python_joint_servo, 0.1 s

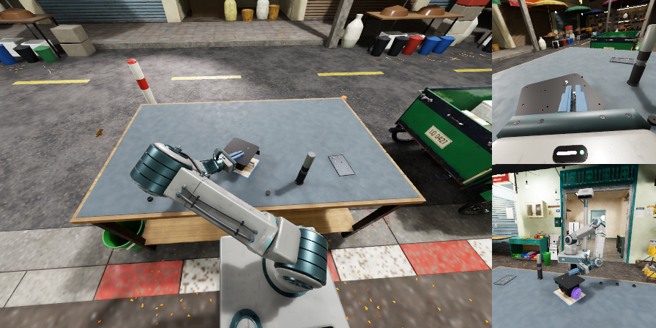R joints -64 59 -33 109 -64 58 -26, 555 113 134, 55 -81 -19, -83 -56 1, 6. Torso joints 508. Base. Camera -1 143 753, 62 -6 -78, -10 -99 0
arm.servo_j([-1.119, 1.034, -0.571, 1.895, -1.121, 1.005, -0.460])
arm.gripper.move(0.006)
torso.move(0.508)
base.move(0.000, 0.000, 0.000)

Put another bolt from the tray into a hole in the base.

arm.servo_j([-1.118, 1.037, -0.571, 1.896, -1.121, 1.003, -0.457])
arm.gripper.move(0.000)
